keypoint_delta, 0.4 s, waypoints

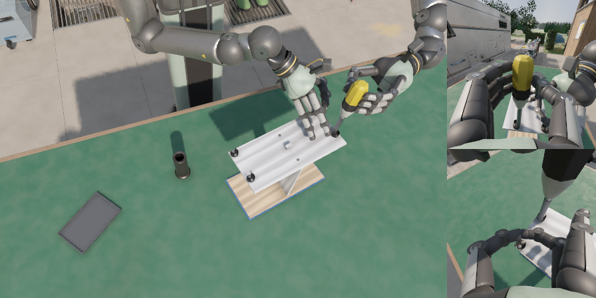R 274 638 483, 74 61 -28, -35 -1 -94, 0, tips 0 -8 128, 23 91 139, 0 4 129, -23 89 140. L 300 530 434, -82 -1 -57, -57 2 82, 26, tips 0 24 144, 23 -21 146, 0 -20 146, -23 -20 147. Base. Camera 1634, 2 87 49, 100 -2 0

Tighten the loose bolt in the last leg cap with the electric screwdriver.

R500500500t500501499i500502498m500499499r500505496 L500504500509500489493501512t500476490i500513495m500513496r500515495 B500500500
